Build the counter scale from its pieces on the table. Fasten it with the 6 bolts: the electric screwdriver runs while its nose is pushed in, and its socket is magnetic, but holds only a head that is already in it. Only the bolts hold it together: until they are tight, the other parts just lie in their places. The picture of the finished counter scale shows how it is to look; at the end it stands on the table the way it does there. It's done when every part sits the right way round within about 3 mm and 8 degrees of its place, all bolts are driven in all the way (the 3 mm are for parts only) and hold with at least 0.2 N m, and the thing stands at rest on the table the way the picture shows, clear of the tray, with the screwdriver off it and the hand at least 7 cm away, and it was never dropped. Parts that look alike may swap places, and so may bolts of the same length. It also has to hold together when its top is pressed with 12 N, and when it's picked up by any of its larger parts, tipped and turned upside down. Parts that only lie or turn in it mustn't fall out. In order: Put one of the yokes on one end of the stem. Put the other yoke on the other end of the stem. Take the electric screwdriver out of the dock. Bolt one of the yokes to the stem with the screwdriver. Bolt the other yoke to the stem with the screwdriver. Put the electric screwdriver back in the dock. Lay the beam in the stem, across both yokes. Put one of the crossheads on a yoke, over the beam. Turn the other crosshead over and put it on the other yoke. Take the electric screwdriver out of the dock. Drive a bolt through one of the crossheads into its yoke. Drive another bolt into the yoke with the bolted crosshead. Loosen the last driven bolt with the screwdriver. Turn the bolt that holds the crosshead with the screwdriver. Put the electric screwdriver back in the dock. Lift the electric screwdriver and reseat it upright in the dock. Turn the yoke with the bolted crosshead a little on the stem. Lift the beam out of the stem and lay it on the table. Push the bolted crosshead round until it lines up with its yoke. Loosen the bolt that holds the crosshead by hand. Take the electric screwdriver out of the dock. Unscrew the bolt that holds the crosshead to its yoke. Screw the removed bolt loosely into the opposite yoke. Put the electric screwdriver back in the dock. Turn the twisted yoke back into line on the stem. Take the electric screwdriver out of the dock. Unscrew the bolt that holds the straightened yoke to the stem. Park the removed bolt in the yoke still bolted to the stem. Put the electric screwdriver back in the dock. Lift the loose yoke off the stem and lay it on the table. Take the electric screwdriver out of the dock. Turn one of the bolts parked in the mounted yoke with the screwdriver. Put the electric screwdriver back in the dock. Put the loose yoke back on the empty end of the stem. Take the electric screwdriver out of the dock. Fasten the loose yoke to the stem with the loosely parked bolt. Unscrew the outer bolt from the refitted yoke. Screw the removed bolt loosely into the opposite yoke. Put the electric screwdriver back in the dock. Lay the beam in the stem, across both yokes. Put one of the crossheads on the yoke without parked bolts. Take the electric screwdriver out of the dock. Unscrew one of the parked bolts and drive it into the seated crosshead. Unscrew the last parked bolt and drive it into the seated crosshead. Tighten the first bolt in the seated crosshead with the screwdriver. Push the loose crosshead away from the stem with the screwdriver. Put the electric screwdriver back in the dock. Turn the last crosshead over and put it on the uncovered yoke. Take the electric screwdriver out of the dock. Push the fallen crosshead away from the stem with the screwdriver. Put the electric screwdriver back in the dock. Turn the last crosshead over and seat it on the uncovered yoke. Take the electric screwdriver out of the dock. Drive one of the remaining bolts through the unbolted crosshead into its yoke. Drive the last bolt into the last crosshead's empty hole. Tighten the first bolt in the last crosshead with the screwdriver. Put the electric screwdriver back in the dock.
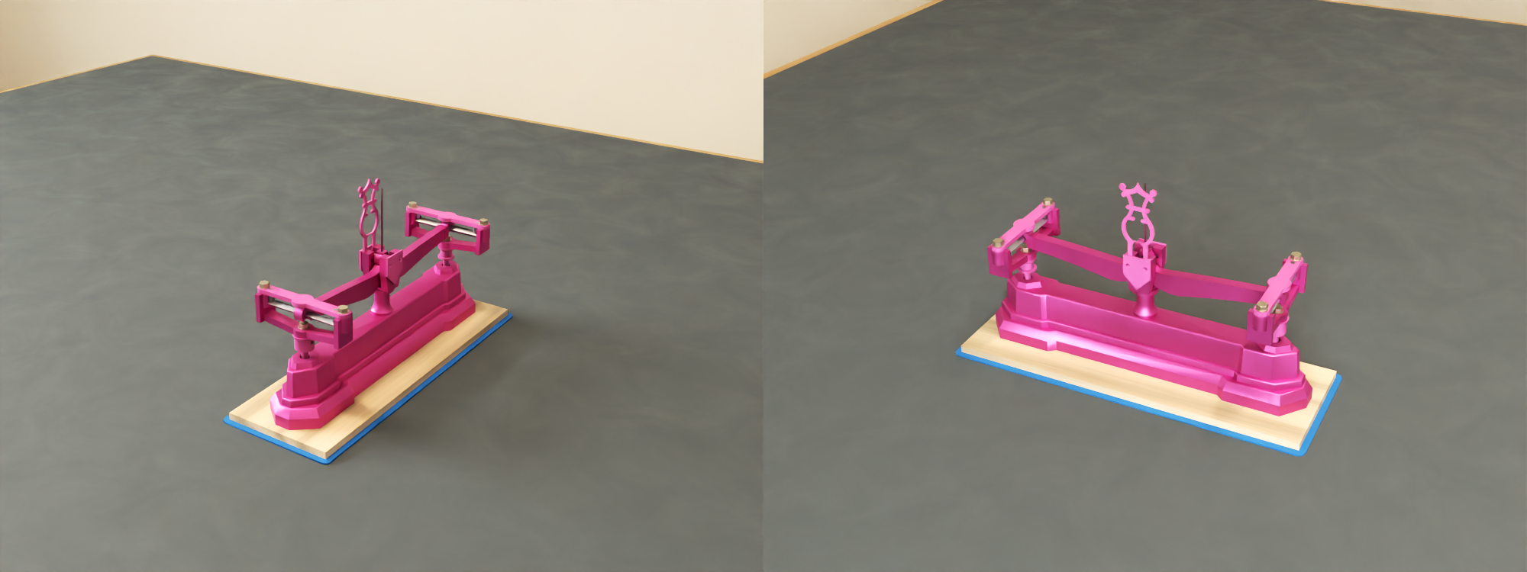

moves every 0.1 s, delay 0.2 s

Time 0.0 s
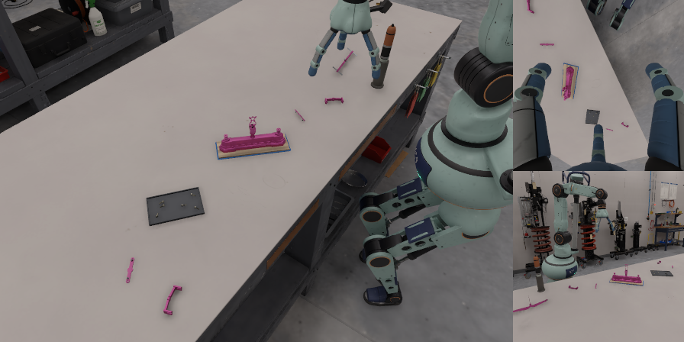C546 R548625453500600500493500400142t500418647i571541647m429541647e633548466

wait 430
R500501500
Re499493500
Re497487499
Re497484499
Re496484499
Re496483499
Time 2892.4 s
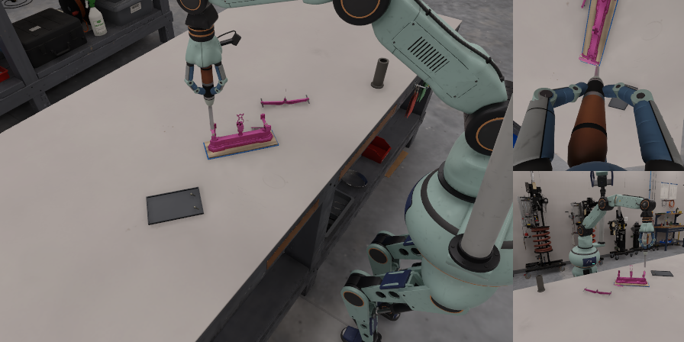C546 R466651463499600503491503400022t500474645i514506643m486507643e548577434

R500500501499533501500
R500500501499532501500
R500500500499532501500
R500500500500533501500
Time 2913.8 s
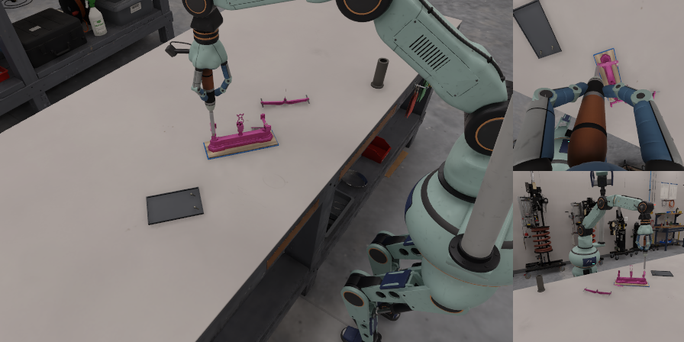C546 R467654465497600501562501578022t500474645i514506643m486507643e549576435

R501500499498533500500
R500500499498532500500
R500500500499528500500
R500500499500523500500
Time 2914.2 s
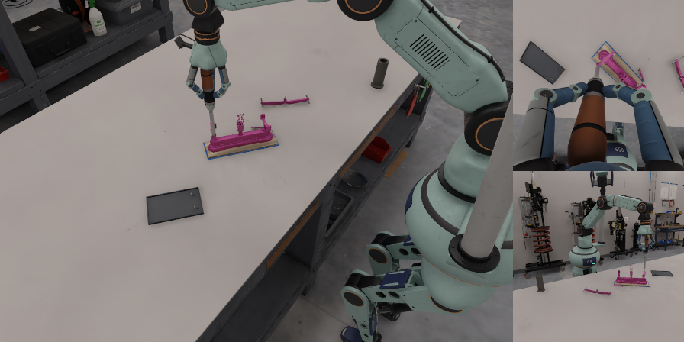C546 R467654464497600500590502544022t500474645i514506643m486507643e550575435

R500499499500516500500
R500499499499510501500
hold
R501499500500501500500
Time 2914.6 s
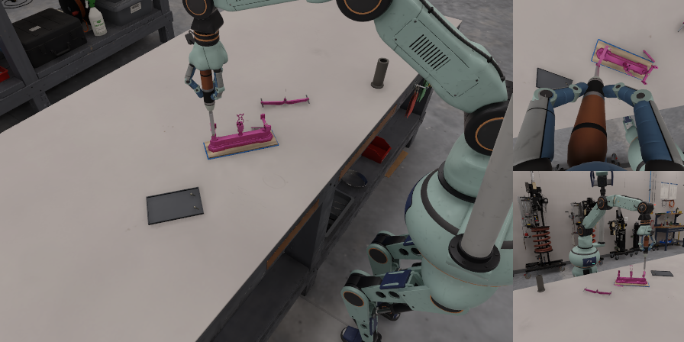C546 R467655464497600501599503510022t500474645i514506643m486507643e549576435

hold
R500499500
hold
hold
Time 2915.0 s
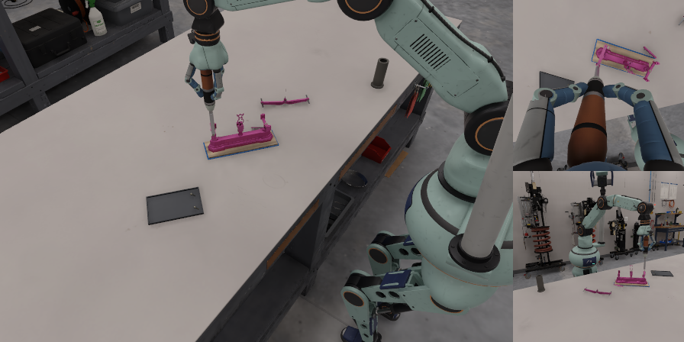C546 R467655464497600500600503506022t500474645i514506643m486507643e550575435

hold
hold
hold
hold
hold
hold
hold
hold
hold
hold
Ri478480481
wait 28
R500500501
R499501501
R499502501
R500502501
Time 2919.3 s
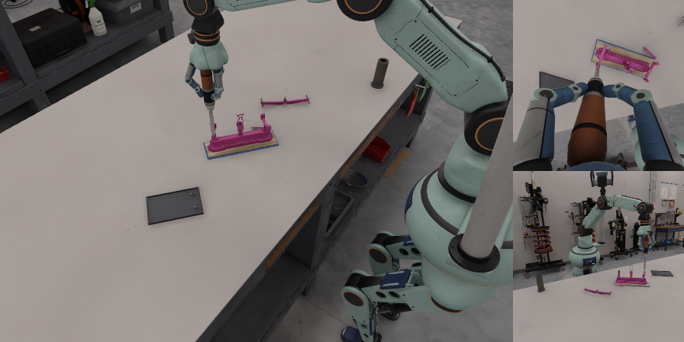C546 R467655464497600500600503506022t500474645i514506643m486507643e549576435

R501502501
R501502500
R500499500
R500499500
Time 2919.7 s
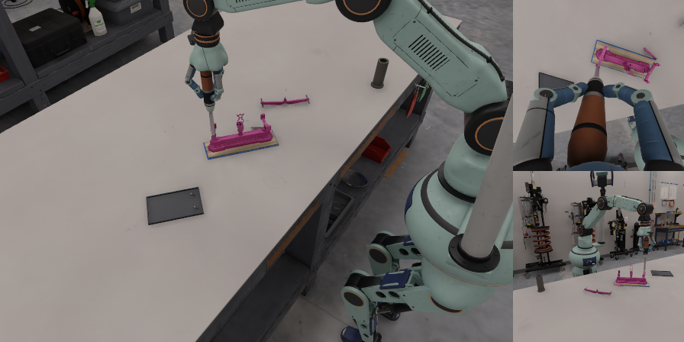C546 R467656465497600500600503506022t500474645i514506643m486507643e549576436

hold
hold
hold
hold
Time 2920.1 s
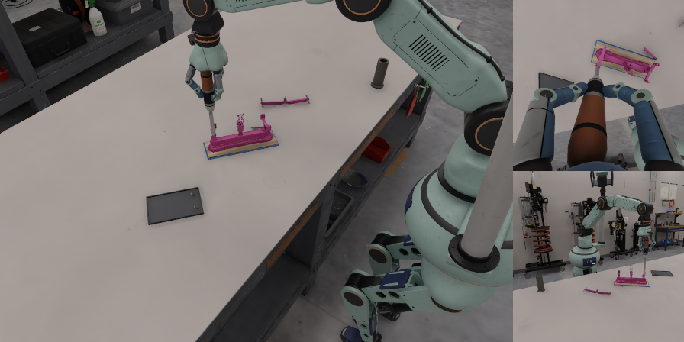C546 R467656465497600500600503506022t500474645i514506643m486507643e549576436

hold
hold
hold
hold
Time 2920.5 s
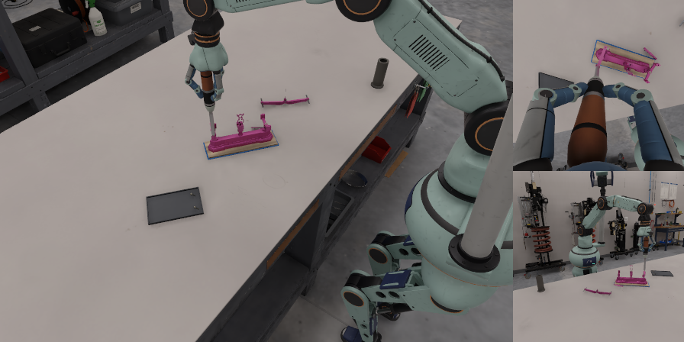C546 R467656465497600500600503506022t500474645i514506643m486507643e549576436

hold
hold
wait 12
Ri477481481
hold
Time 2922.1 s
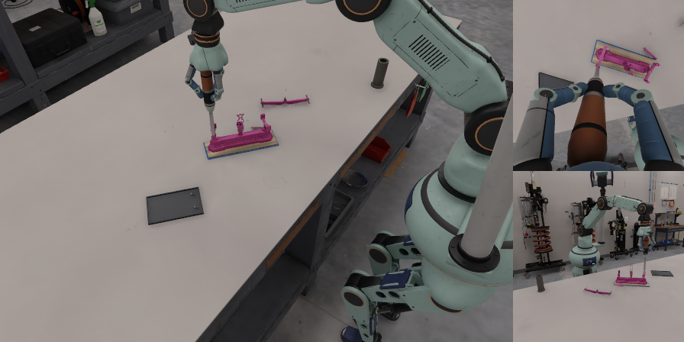C546 R467656465497600500600503506022t500474645i514506643m486507643e549576436

R500499500500499500500
R500500501500492500500
R501500501500484500500
R500500502500472500500
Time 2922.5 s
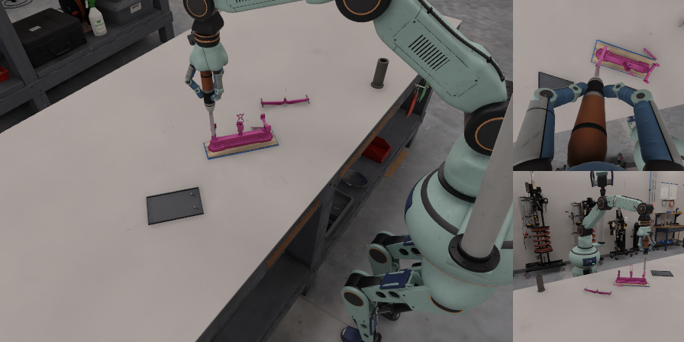C546 R467656465497600500599503511022t500474645i514506643m486507643e549576436

R499500502500461500500
R498501502500457500500
R498501502500456500500
R498501502500456500500
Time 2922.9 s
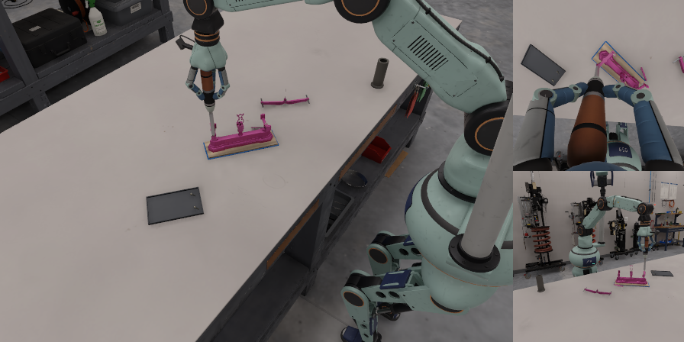C546 R467656466497600498584503554022t500474645i514506643m486507643e549577436

R498501502500456500500
R498501501500455500500
R497501501500456500500
R497500500500456500500t501531482
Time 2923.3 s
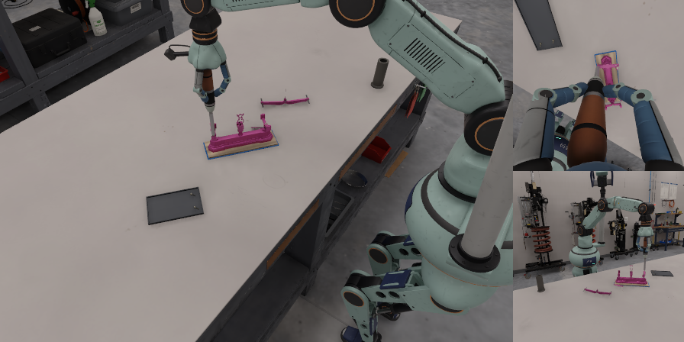C546 R466656466499600497524503597022t500474645i514506643m486507643e547580438

R498499500500456500500
R498499499500456500500
R498499498500456500500t501530483
R498499498500456500500
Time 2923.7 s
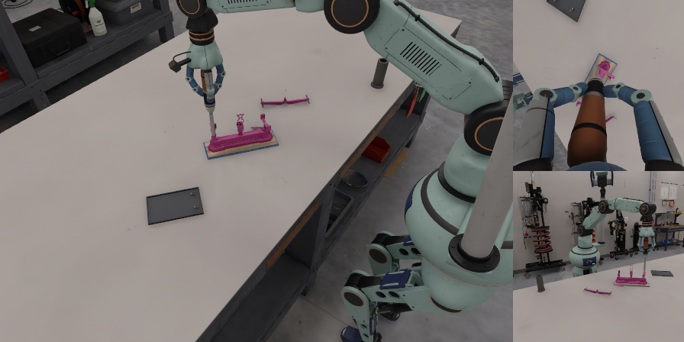C546 R465657466501600497458503591022t500474645i514507643m486507643e545584438

R498499498500456500500t501531482
R499499498500455500500
R499499497500456500500
R499499497500456500500t501530483
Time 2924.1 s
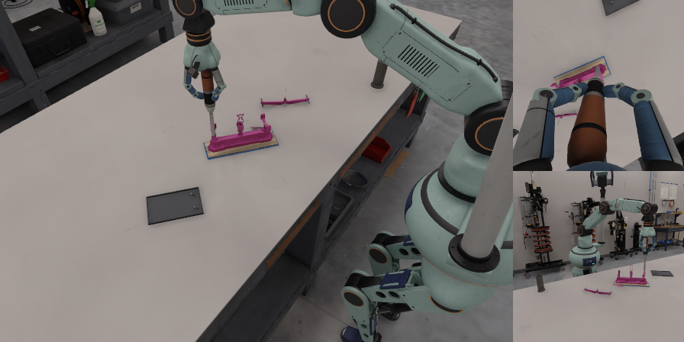C546 R464657465503600498410503544022t500474645i514507643m486507643e544585437

R500499497500456500500
R501499498500456500500
R501499498500456500500
R502499498500456499500
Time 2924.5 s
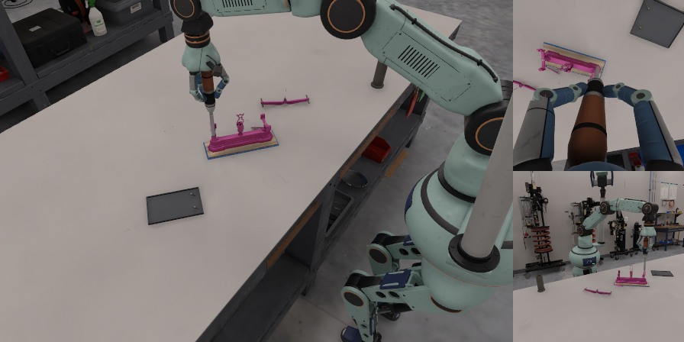C546 R464657464503600500401503486022t500474645i514507643m486507643e544585436

R502499497500455500500
R502499498500456500500t500531482i478480481
R502499498501456500500
R502499498501455500500
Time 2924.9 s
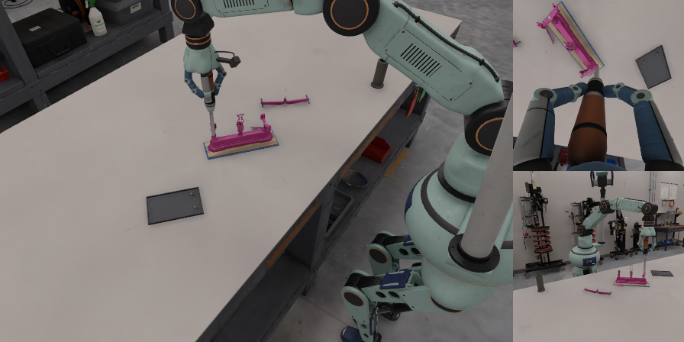C546 R464656464502600501438503422022t500474645i514507643m486507643e545582435

R503499499500455499500t501530483
R503499500500456499500
R503499500500457500500
R503499500500465500500
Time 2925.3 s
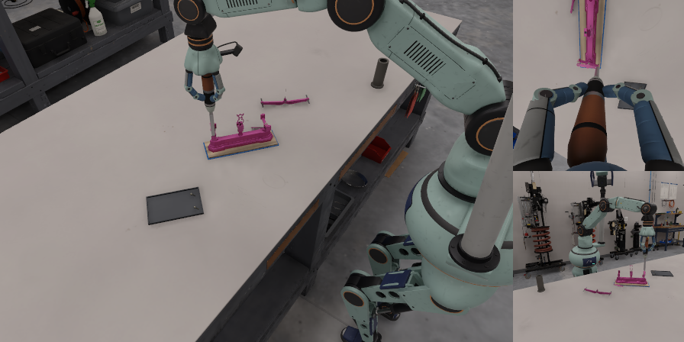C546 R465656463501600503493503400022t500474645i514506643m486507643e546580434

R502499500501475500500
R501499500500487500500
Rt500531482
Rt500530483
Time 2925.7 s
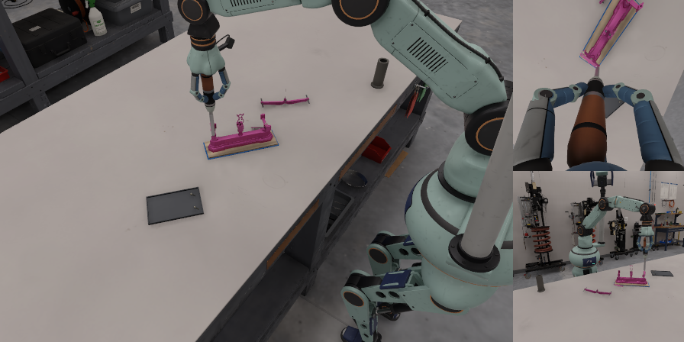C546 R466656463499600503540503408022t500474645i514506643m486507643e548577434

hold
hold
hold
hold
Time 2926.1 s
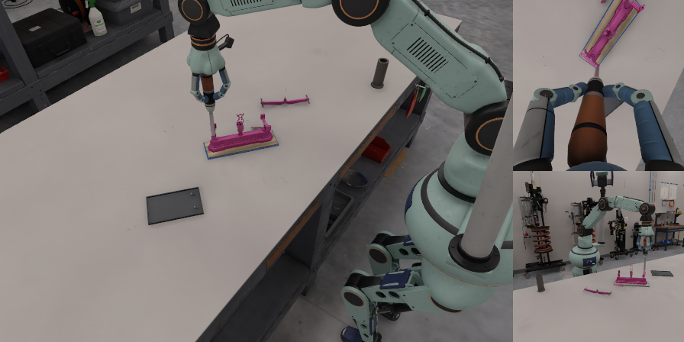C546 R466656463499600503540503408022t500474645i514506643m486507643e548577434

hold
hold
hold
hold
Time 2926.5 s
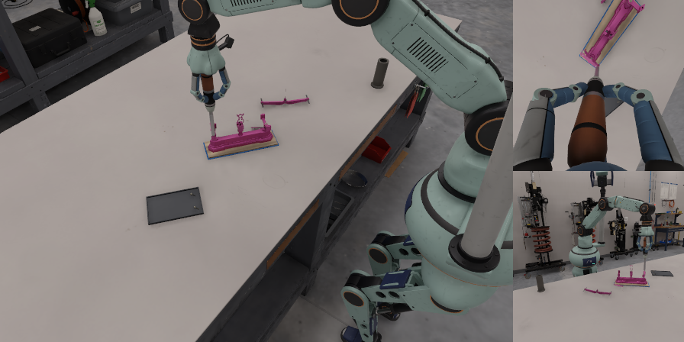C546 R466656463499600503540503408022t500474645i514506643m486507643e548577434

hold
hold
hold
hold
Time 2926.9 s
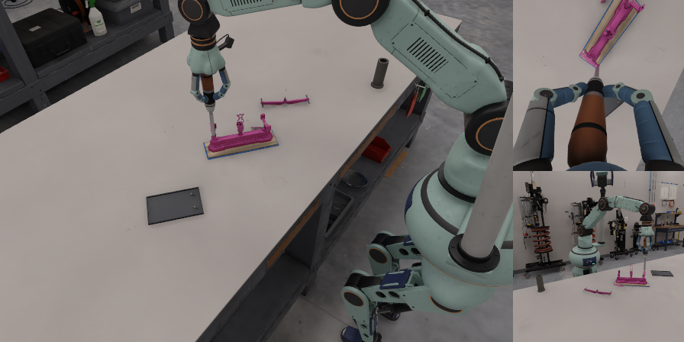C546 R466656463499600503540503408022t500474645i514506643m486507643e548577434

hold
hold
hold
hold
hold
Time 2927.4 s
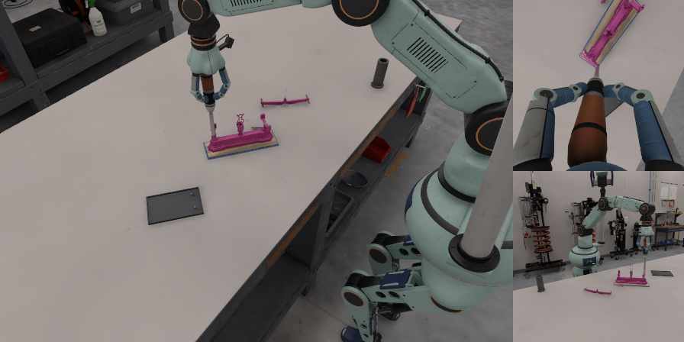C546 R466656463499600503540503408022t500474645i514506643m486507643e548577434

hold
hold
hold
hold
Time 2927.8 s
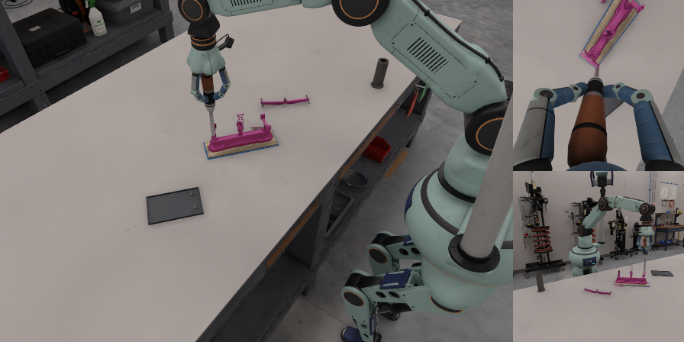C546 R466656463499600503540503408022t500474645i514506643m486507643e548577434

hold
hold
hold
hold
hold
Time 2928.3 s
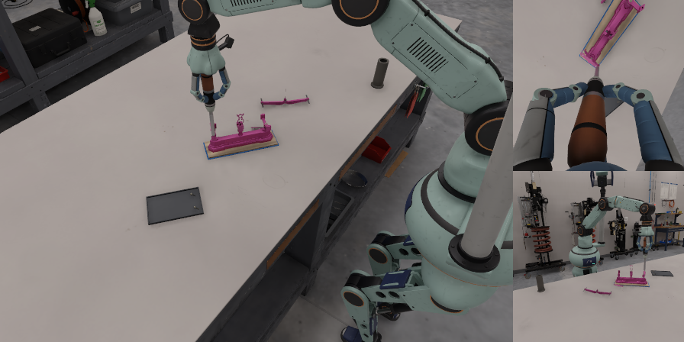C546 R466656463499600503540503408022t500474645i514506643m486507643e548577434

R500497500
R501494500
R501491500t500531482
R500490500500503500500
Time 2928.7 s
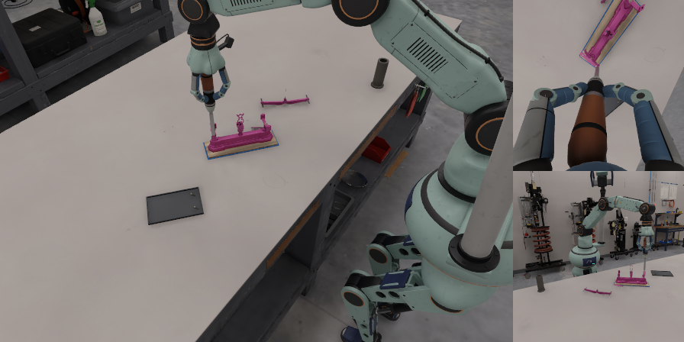C546 R466656463500600503540503408022t500474645i514506643m486507643e548577434

R499489500500508500500
R500491500500515500500t500530483
R500494500500521501500
R500497499500526501500
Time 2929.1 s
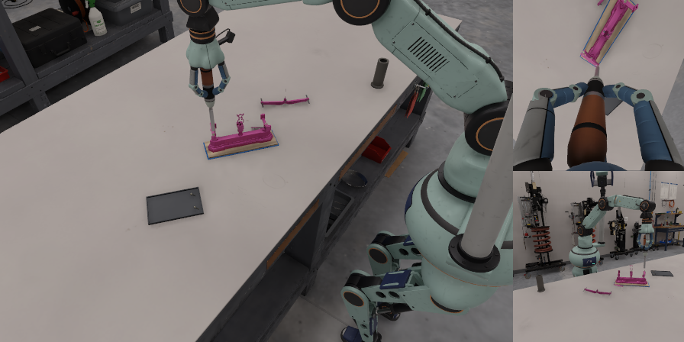C546 R466652463500600503531503405022t500474645i514506643m486507643e548577434

R500498499500531501500
R500499499500532501500
R500500500499532501500
R499500500499533502500
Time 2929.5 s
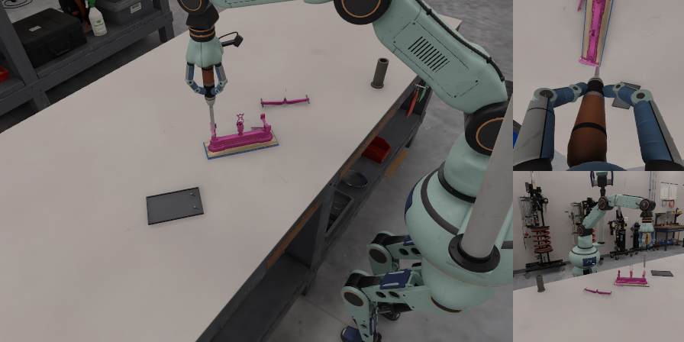C546 R466651463499600503489503401022t500474645i514506643m486507643e548576434

R499500500499533502500
R500500500499532501500
R500500500499532501500
R500500500500533501500
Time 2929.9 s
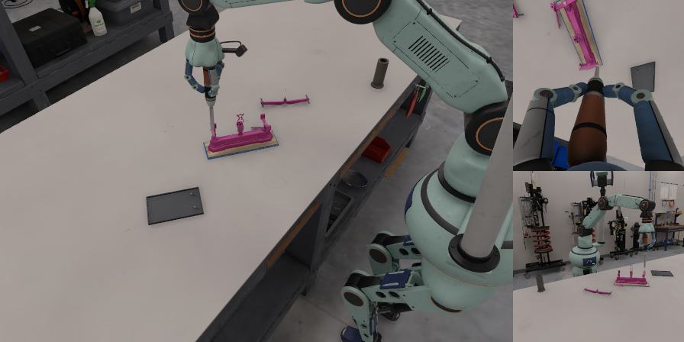C546 R466651463498600502443501418022t500474645i514506643m486507643e549576434

R500499500500533501500
R500499500499532501500
R500500501499533501500
R500500501499533501500
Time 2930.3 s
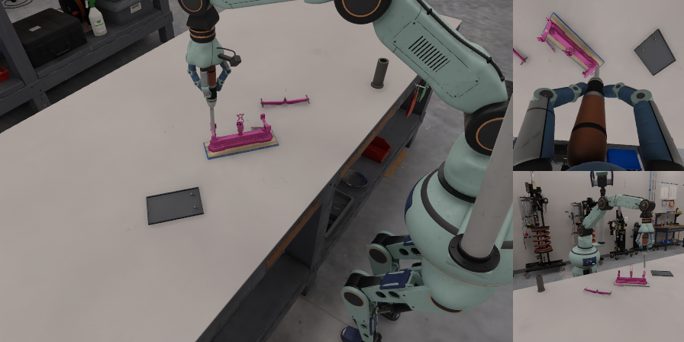C546 R466652463498600502408499461022t500474645i514506643m486507643e549576434

R500500501499533501500
R500500501499532501500
R500500501499533501500
R501500501499533501500
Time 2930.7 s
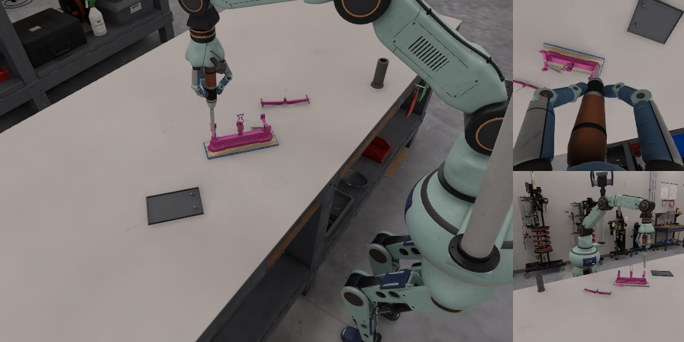C546 R465652463498600502401498511022t500474645i514506643m486507643e548577434

R501500501499532501500
R500500501499533501500
R500500501499533501500
R501500501499532501500
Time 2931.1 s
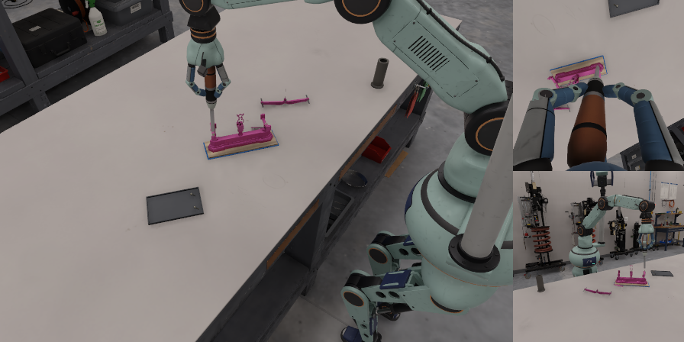C546 R465653464497600502418497558022t500474645i514506643m486507643e549576435

R501500501499532501500
R501500501499533501500
R501500501498533501500
R501500500498532501500
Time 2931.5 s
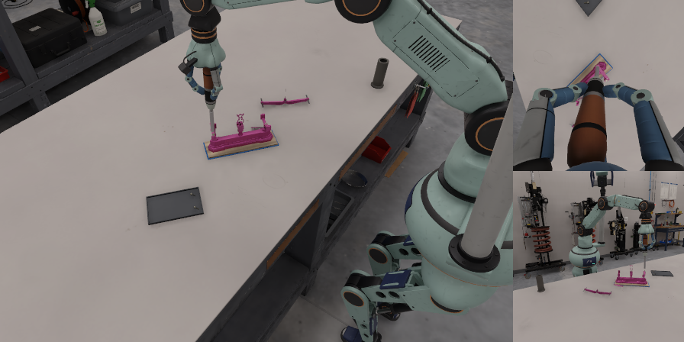C546 R466653464497600502451497587022t500474645i514506643m486507643e549576435

R501500500499533500500
R501500500499533500500
R501500500499532501500
R502499501499533501500
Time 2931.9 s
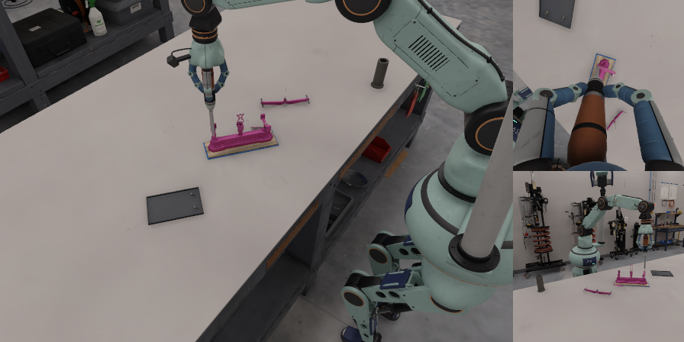C546 R466653464497600501505499600022t500474645i514506643m486507643e549576435

R502499501499533500500
R501500500498533500500
R500501499498532501500
R501501500499532501500
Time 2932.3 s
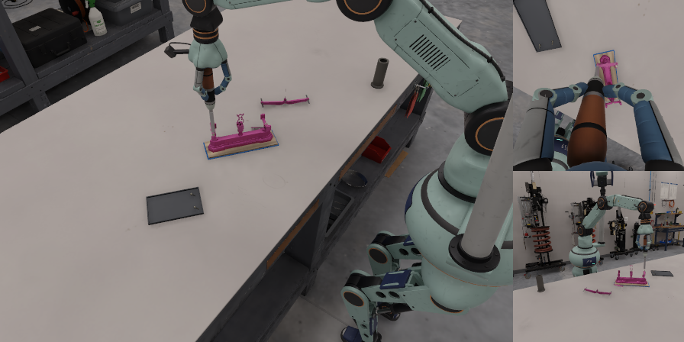C546 R467654465497600501553501585022t500474645i514506643m486507643e549576435

R502500500499533500500
R501500500499533500500m521482482
R500500499499532501500
R500500499499529501500
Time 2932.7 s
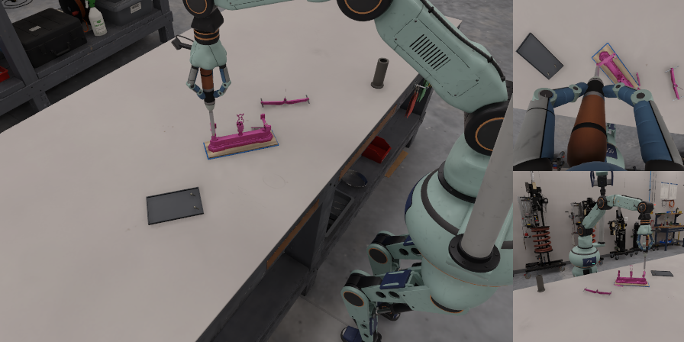C546 R467654465497600501587502549022t500474645i514506643m486507643e550575435

R501500499499526500500
R501500499499520500500
R500500499499512500500
R500499500500506500500
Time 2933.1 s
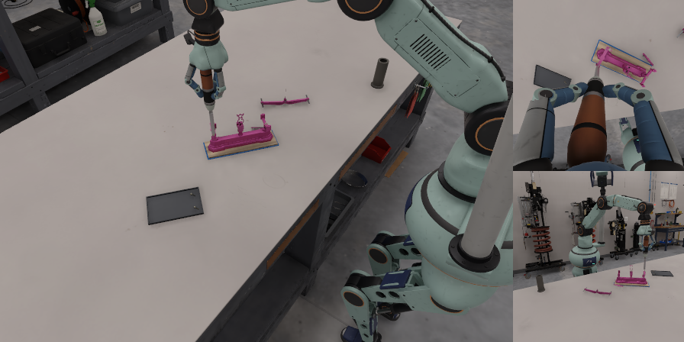C546 R467655464497600501599503512022t500474645i514506643m486507643e550575435

hold
hold
hold
hold
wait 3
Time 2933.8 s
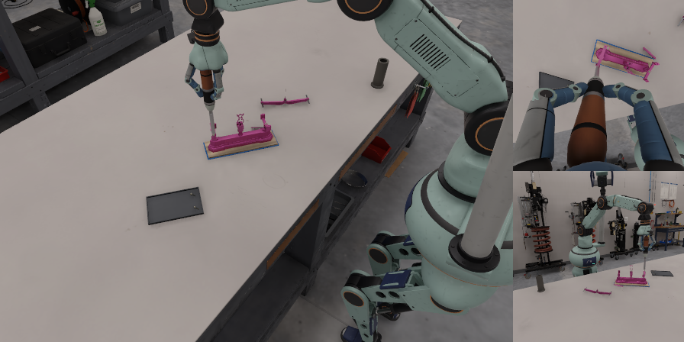C546 R467655464497600501600503506022t500474645i514506643m486507643e550575435

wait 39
R500500500
R500501501
R500502501
R500503500
R500504500
R500503500
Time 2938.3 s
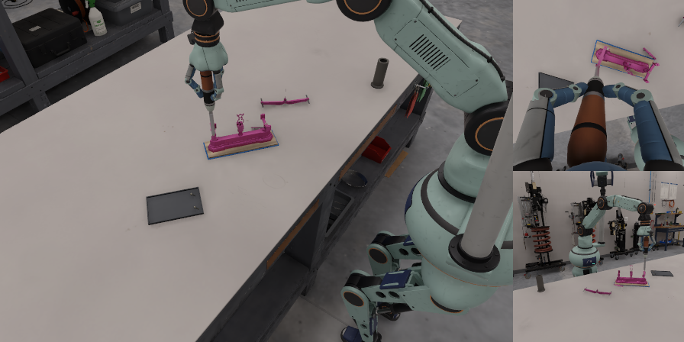C546 R467656464497600501600503506022t500474645i514506643m486507643e549576435

R500499500
hold
hold
hold
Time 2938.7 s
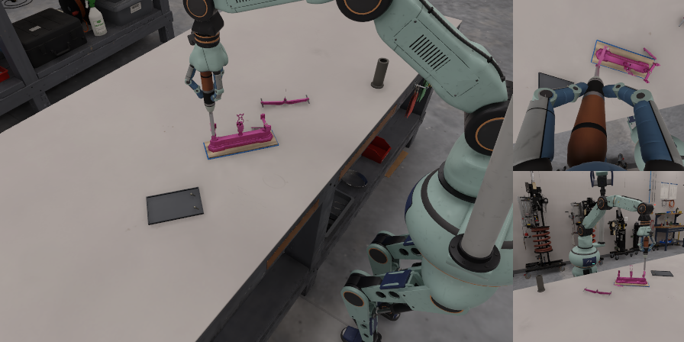C546 R467656464497600501600503506022t500474645i514506643m486507643e549576435

hold
hold
hold
hold
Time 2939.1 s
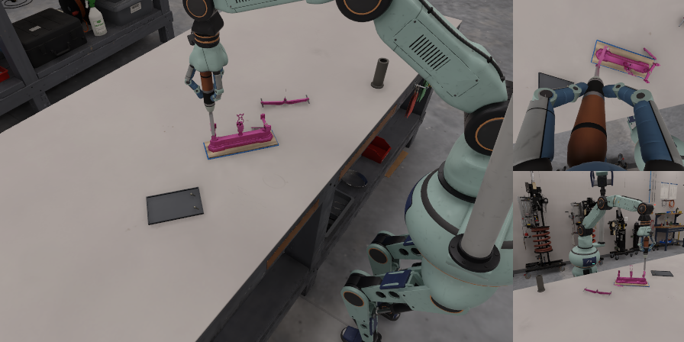C546 R467656464497600501600503506022t500474645i514506643m486507643e549576435

hold
hold
hold
hold
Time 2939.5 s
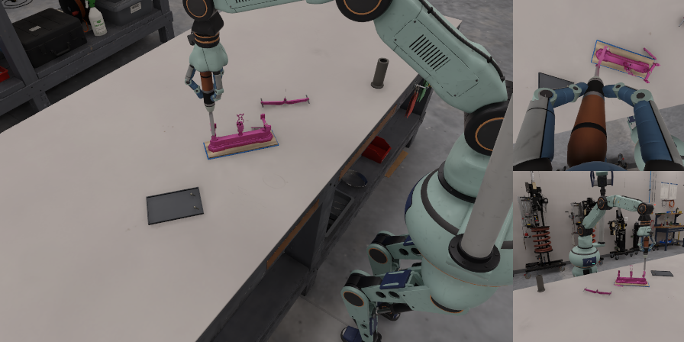C546 R467656464497600501600503506022t500474645i514506643m486507643e549576435

hold
hold
hold
hold
